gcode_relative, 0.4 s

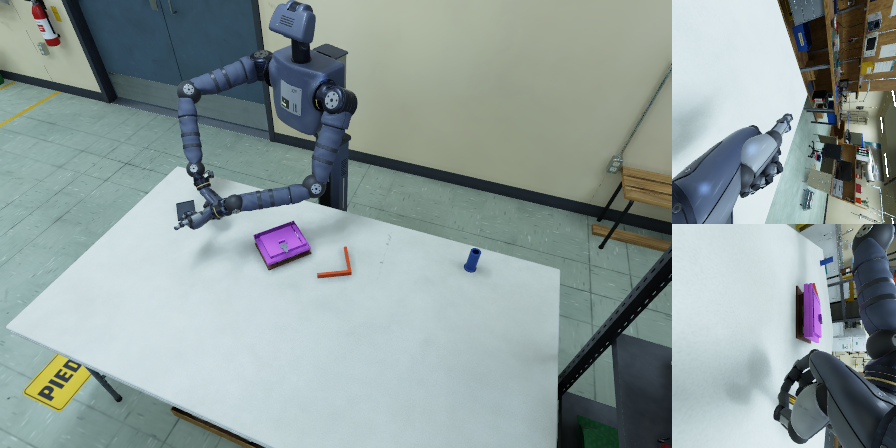R 567 -33 808, 53 21 -82, -45 89 -7, 0, tips 18 39 106, 19 52 107, 7 45 63, -10 43 56, -22 42 51. L 700 -26 949, 44 -88 19, -71 -22 67, 0, tips 65 -95 80, 22 -32 65, 5 -29 62, -11 -28 61, -28 -38 71. Base. Camera 1104 1195 2042, -51 -49 -71, -69 72 0

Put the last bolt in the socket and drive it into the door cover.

T1 G91 G1 X0.4 Y-1.0 Z0.6 A-9.7 B-6.6 C-9.9 S0.0
